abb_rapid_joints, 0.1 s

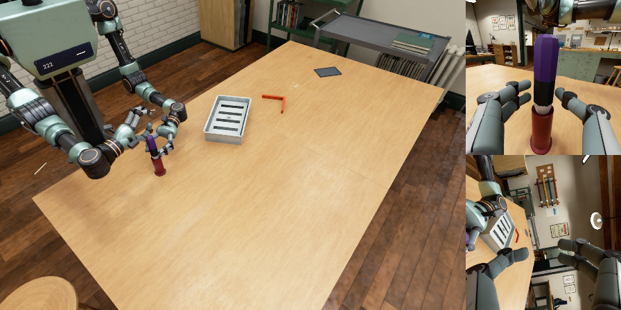R joints 57 -2 35 91 -98 -81, 636 15 313, -16 99 4, 14 -2 99, 40, tips 0 -29 129, 12 28 131, -12 28 131. L joints 15 -1 74 85 -66 0, 593 17 127, 40 -91 -6, -91 -40 -1, 37, tips 0 27 146, 12 -27 147, -12 -27 146. Torso joints 691. Base. Camera 1317 -348 877, -45 52 -72, 76 65 -1
T_ROB_R: MoveAbsJ [56.8,-2.1,34.5,91.2,-97.7,-81.1], vmax, fine, tool0;
T_ROB_R: g_MoveTo 40.0;
T_ROB_R: Set_thumb [0.0,-29.2,129.2];
T_ROB_R: Set_index [11.5,27.8,130.6];
T_ROB_R: Set_middle [-11.5,28.1,130.7];
T_ROB_L: MoveAbsJ [15.0,-1.1,74.3,85.1,-66.0,0.1], vmax, fine, tool0;
T_ROB_L: g_MoveTo 37.1;
T_ROB_L: Set_thumb [0.0,27.1,145.7];
T_ROB_L: Set_index [11.5,-27.2,146.8];
T_ROB_L: Set_middle [-11.5,-27.0,146.5];
Set_torso [690.6];
Set_base [0.0,0.0,0.0];

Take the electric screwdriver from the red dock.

T_ROB_R: g_MoveTo 40.6;
T_ROB_R: Set_thumb [0.0,-29.2,129.1];
T_ROB_R: Set_index [11.5,27.9,130.5];
T_ROB_R: Set_middle [-11.5,28.2,130.6];
T_ROB_L: g_MoveTo 27.5;
T_ROB_L: Set_thumb [0.0,21.1,145.7];
T_ROB_L: Set_index [11.5,-22.2,146.8];
T_ROB_L: Set_middle [-11.5,-22.0,146.5];
